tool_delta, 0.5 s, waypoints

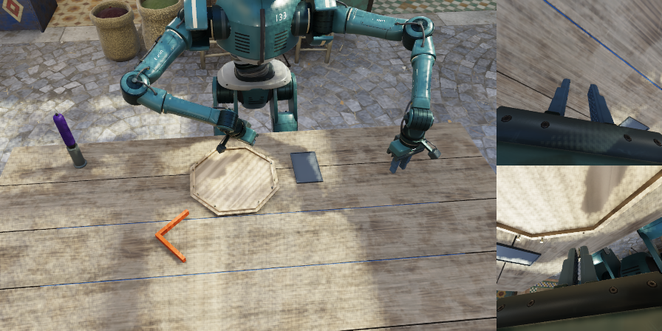R 10 994 1006, 36 84 40, -82 7 57, 6. L 499 951 845, 0 100 0, -90 0 -43, 30. Base. Camera 1064, 0 75 67, 100 0 0

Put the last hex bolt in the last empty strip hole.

R513511518497500510494 L500500500 B500500500
